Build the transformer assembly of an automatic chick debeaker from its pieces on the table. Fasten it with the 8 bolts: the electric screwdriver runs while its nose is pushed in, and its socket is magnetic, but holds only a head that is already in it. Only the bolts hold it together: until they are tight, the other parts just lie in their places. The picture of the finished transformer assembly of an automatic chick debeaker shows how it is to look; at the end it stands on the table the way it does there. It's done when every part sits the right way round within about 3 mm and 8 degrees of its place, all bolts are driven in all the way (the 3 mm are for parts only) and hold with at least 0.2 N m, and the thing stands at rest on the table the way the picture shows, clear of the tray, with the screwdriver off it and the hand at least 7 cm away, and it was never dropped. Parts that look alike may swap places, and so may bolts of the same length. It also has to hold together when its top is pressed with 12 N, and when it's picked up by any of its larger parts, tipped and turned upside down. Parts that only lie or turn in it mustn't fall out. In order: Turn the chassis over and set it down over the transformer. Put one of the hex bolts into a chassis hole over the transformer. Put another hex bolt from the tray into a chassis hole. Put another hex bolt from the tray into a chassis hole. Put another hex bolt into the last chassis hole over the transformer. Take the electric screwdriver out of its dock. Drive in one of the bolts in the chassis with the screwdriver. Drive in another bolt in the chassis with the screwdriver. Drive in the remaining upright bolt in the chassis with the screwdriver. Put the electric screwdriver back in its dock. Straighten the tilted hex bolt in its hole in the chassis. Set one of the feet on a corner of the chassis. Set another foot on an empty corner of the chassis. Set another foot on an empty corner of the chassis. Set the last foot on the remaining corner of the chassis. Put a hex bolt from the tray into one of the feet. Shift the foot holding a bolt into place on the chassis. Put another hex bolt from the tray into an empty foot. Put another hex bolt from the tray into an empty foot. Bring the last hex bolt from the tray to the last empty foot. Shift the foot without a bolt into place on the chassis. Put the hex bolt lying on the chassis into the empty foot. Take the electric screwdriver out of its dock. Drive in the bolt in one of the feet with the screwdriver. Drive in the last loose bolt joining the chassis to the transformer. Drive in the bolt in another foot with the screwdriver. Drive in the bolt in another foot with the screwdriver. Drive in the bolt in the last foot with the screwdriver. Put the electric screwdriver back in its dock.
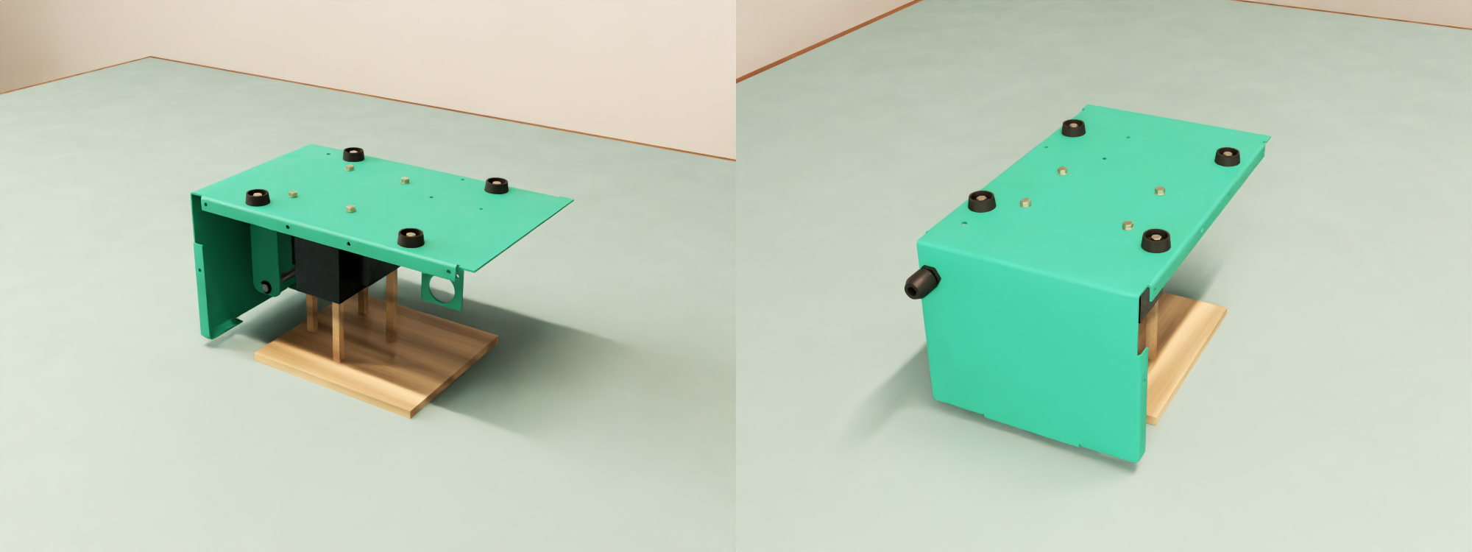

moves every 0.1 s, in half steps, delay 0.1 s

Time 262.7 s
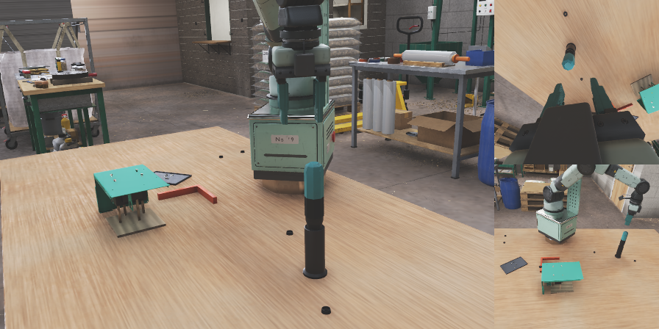C517 R524545459500600505400500491052e507465533

R515566491496488500500
R502558497
R501538498498500499500
R500518500
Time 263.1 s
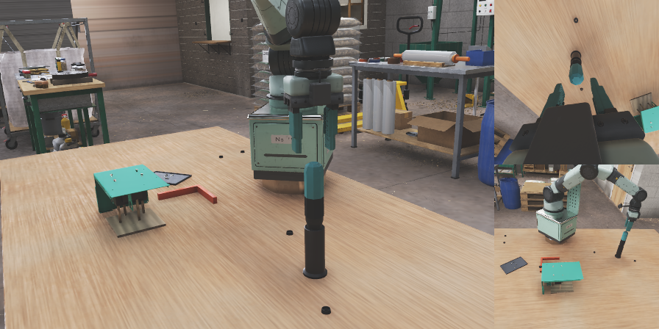C517 R529558456500600501402500479052e507470528

hold
R500500500
hold
Re528488501
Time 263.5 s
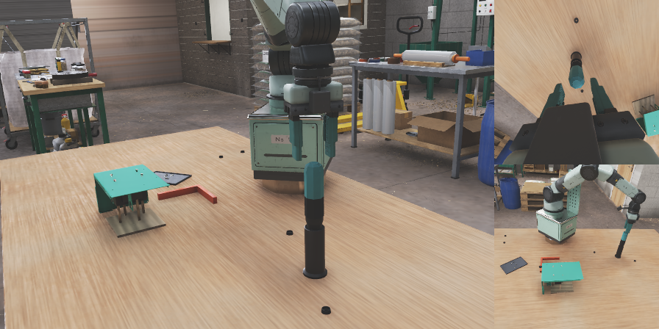C517 R529560456500600500402500480052e507470528

hold
hold
hold
hold
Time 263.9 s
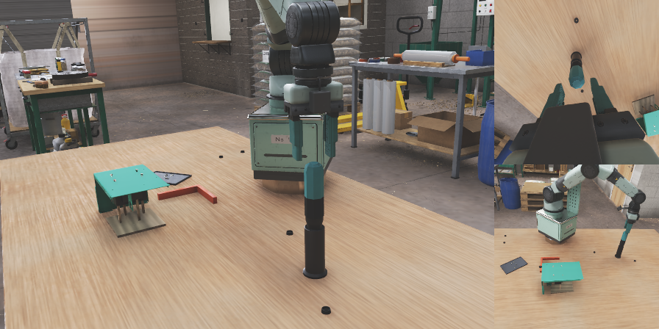C517 R529560456500600500402500480052e510468528

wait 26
R500504500
R500514500
R500528500
R500544500
R500554500
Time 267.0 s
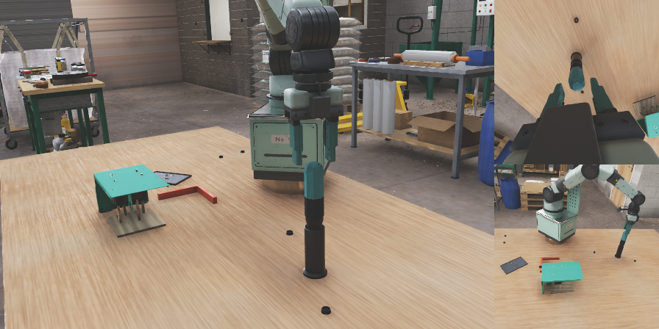C517 R529563456500600500402500480052e510470527

R500556500500498500500
R500552500
R500540500
R500528500
